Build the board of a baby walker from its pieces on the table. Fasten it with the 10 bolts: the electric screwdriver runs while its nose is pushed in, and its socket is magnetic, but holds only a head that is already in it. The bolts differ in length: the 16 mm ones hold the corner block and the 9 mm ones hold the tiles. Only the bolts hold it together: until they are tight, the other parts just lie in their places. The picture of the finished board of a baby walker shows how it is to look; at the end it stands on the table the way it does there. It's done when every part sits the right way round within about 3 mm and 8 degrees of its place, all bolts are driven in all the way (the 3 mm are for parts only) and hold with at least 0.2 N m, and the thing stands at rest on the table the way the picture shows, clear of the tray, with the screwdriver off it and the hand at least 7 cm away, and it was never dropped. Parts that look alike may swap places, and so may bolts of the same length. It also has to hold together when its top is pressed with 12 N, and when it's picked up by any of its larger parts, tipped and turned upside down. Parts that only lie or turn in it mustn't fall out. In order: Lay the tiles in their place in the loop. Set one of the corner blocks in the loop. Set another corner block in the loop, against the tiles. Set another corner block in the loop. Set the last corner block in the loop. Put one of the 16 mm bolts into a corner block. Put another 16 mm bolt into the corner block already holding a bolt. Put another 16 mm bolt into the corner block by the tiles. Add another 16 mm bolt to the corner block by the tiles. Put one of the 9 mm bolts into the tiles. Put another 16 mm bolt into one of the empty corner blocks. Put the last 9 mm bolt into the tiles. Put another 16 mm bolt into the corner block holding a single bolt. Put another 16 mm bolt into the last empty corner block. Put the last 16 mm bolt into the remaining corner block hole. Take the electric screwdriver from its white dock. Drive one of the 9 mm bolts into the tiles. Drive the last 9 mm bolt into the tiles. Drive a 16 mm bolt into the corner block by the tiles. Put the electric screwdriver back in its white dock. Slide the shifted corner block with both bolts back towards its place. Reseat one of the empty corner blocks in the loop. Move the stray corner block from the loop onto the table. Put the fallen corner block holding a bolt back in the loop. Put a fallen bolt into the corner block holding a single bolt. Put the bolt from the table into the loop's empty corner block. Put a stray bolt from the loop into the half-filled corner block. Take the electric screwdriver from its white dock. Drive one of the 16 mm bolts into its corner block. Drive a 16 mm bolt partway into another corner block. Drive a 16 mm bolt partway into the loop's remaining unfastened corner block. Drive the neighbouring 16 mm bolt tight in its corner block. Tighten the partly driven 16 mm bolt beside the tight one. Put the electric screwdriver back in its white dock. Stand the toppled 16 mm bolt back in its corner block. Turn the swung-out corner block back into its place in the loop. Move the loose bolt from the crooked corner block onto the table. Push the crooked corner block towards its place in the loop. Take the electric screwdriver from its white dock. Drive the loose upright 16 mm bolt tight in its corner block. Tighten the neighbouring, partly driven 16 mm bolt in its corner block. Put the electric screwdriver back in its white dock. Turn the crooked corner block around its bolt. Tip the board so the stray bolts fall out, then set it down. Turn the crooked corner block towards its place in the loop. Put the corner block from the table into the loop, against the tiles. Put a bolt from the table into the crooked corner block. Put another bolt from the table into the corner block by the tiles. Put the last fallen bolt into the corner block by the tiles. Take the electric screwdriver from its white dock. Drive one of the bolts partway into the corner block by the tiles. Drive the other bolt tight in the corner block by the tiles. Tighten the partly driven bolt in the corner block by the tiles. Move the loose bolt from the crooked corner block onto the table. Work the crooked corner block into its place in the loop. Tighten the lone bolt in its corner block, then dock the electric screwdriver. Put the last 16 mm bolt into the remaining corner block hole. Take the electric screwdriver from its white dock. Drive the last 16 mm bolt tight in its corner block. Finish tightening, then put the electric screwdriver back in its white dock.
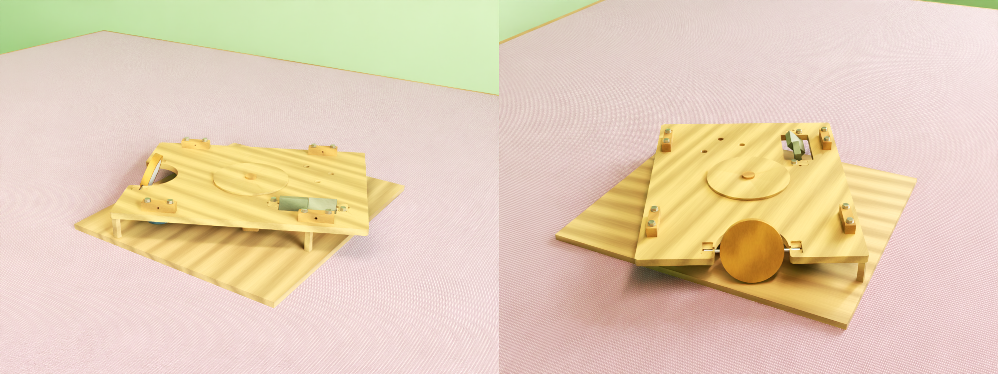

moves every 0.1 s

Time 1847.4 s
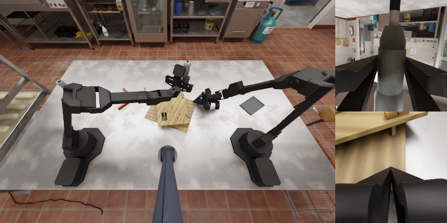C560 R544666357431570521525495597000 L526617372550520584414503551029 E500560

R497481506503500502500 L457446544503487493500
R495471506503500503500 L450449548504485494500
R493460507503500504500 L447451548504485494500
R489453506501499504500 L446455545504485495500
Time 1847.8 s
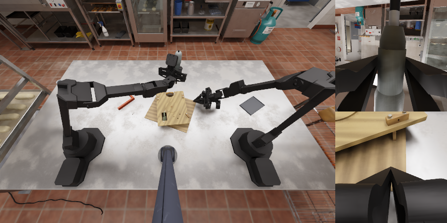C560 R544662357431569521526497597000 L513612386538519591407503538029 E500560

R485452503498497504500 L446456541504485495500
R483455501495496503530 L445456539504485495500
R484461499493495500500 L444456537504485495500
R487466499491496497500 L442456534504485495500
